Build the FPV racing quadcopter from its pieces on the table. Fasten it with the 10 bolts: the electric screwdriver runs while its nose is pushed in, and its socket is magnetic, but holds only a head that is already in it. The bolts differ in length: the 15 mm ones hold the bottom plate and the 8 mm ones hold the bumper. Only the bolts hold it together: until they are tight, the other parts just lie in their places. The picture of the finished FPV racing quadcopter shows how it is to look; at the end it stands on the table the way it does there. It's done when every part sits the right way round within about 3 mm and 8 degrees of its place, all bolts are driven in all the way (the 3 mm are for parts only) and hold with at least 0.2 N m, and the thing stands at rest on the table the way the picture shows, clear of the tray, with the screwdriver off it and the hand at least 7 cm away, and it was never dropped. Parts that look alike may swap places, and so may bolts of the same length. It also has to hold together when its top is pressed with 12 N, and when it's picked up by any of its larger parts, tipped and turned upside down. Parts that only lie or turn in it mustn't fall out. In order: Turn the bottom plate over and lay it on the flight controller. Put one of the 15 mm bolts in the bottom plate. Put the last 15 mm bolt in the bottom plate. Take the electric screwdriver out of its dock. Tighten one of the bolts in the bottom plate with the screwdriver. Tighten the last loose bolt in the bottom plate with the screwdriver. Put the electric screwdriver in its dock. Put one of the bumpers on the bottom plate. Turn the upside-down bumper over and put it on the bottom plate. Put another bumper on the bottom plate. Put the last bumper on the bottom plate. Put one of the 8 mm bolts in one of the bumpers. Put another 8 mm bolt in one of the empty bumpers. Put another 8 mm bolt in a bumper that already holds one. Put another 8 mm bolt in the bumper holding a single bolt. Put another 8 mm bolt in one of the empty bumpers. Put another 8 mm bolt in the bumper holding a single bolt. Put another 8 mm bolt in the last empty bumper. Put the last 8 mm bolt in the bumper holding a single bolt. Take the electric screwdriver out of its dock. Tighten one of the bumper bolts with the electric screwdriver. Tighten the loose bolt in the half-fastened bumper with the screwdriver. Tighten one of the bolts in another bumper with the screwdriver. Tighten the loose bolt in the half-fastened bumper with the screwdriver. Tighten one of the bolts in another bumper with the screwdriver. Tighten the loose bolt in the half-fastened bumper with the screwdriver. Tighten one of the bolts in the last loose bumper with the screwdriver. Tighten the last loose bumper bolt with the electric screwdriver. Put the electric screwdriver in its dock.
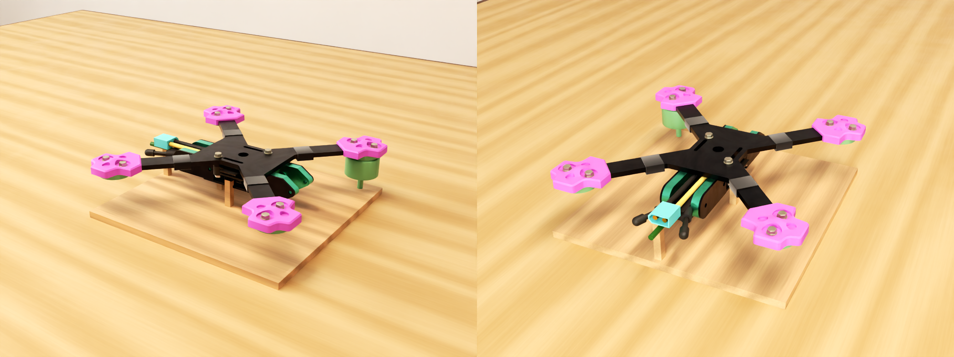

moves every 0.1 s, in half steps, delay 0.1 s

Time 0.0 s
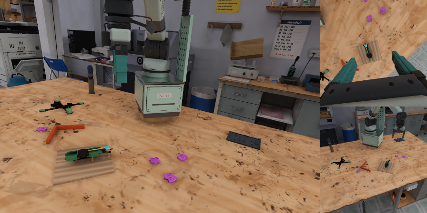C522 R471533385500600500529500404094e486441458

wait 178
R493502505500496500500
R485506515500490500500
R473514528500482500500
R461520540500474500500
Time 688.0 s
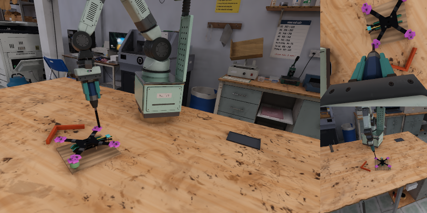C522 R431572438522596483421507440034e444447483

R475510519482500479500
R479510516484500483500
R486506511487500488500
R491502506493500493500
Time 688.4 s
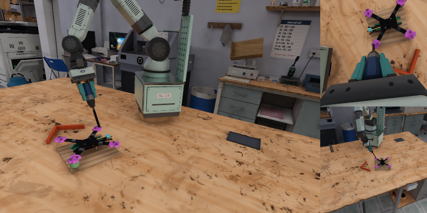C522 R426573442536589472422512438034e434453493

R496496503
R498492500
R500488500
R502482498503502504500
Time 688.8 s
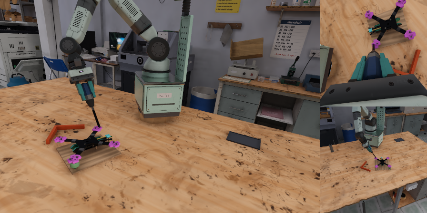C522 R425573442537588470422512438034e433453494

R505472493508500509500
R509470486513500516500
R514472479519500523500
R518478476522500526500
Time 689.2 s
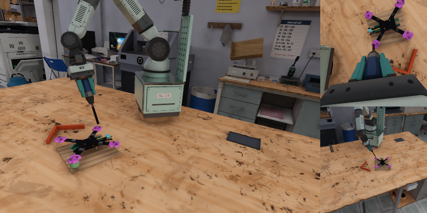C522 R426569441532591474421510439034e440448490

R517482474524500528500
R517488474524500528500
R519494472522500528500
R516500476519500523500
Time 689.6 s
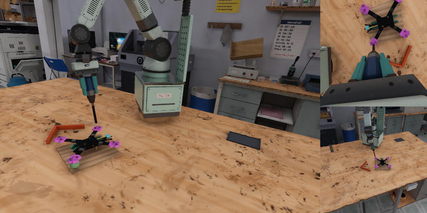C522 R430565435511599492420504440034e458441476

R514504481514500518500
R508504490508500511500
hold
hold
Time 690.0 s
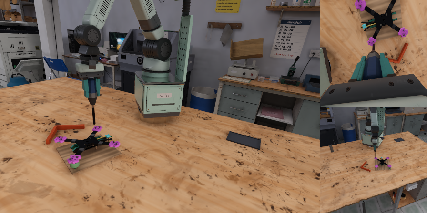C522 R433566432499600500420500441034e463441470

hold
hold
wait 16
R502500498
R503502493
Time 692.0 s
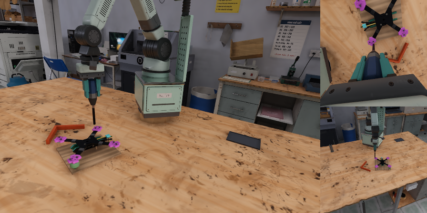C522 R433566432499600500420500440034e463441470

R506506491
R508510490
R509512492
R505512495
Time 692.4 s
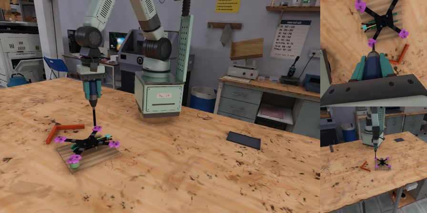C522 R434568430499600501420500440034e463443467

R502508498
R500510500
R500510498
hold
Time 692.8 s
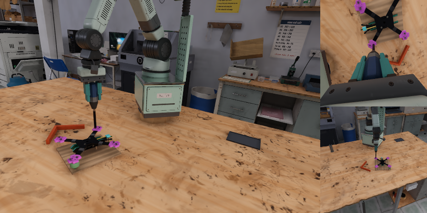C522 R434570430499600500420500440034e462443466

hold
hold
R500506500
hold
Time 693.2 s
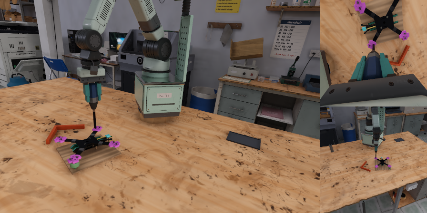C522 R434570429499600501420500440034e463443466

R498506500500500500500
hold
hold
R500504502
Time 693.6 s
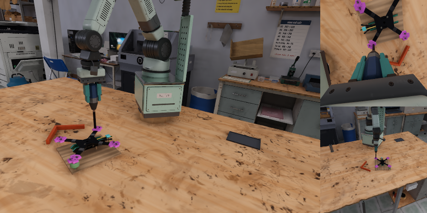C522 R434570429500600501420500440034e462444466

hold
hold
hold
hold
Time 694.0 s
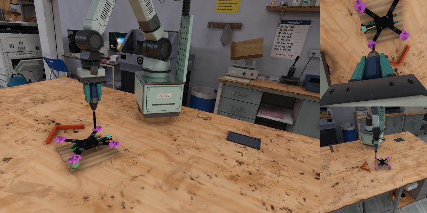C522 R434570430499600500420500440034e462443466

hold
hold
hold
hold
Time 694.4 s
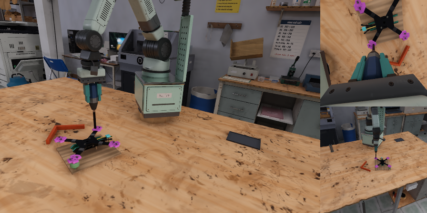C522 R434570430499600500420500440034e462444466

hold
R500504500
hold
R500506500
